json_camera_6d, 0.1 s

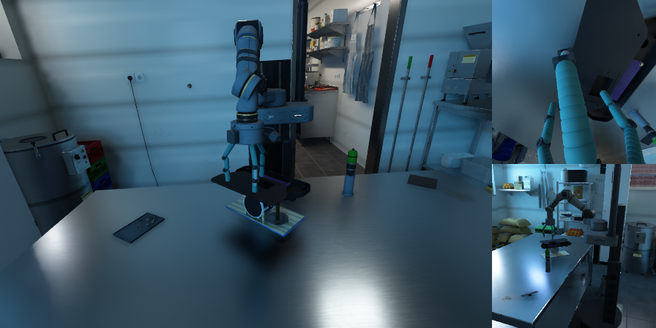R 7 59 768, 2 94 34, -28 -32 90, 122. Base. Camera 512, -5 -93 -37
{"arm": {"position": [0.007, 0.059, 0.768], "rotation": [-0.959, 0.111, -0.259, -0.282, -0.325, 0.903], "gripper": 0.122}, "base": [0.000, 0.000, 0.000]}

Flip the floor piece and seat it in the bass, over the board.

{"arm": {"position": [0.008, 0.061, 0.768], "rotation": [-0.958, 0.109, -0.264, -0.286, -0.323, 0.902], "gripper": 0.122}, "base": [0.000, 0.000, 0.000]}
